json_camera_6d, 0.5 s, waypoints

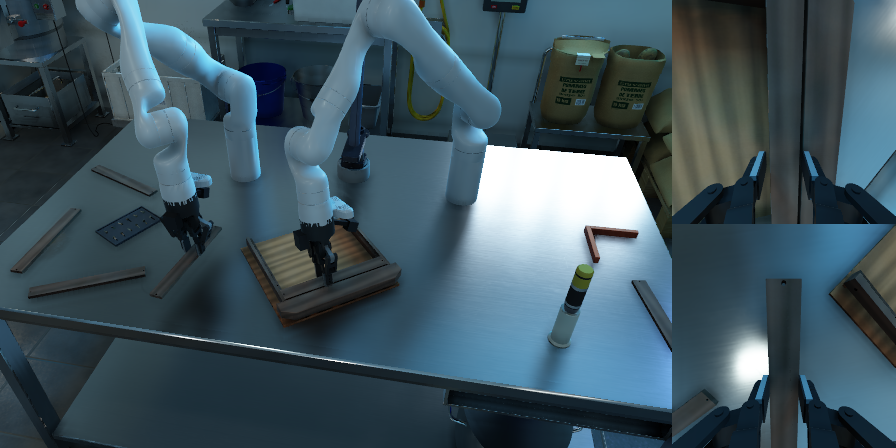R -344 49 1303, 5 80 60, 94 17 -31, 30. L -29 112 1257, 10 88 46, 44 38 -82, 38. Camera 914, 0 -79 -61
{"right": {"position": [-0.344, 0.049, 1.303], "rotation": [0.347, -0.575, 0.741, 0.937, 0.171, -0.305], "gripper": 0.030}, "left": {"position": [-0.029, 0.112, 1.257], "rotation": [0.894, -0.281, 0.348, 0.436, 0.375, -0.818], "gripper": 0.038}}

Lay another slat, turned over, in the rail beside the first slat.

{"right": {"position": [-0.286, -0.013, 1.225], "rotation": [0.348, -0.648, 0.678, 0.791, -0.186, -0.583], "gripper": 0.021}, "left": {"position": [-0.029, 0.066, 1.226], "rotation": [0.843, -0.230, 0.486, 0.536, 0.440, -0.721], "gripper": 0.038}}
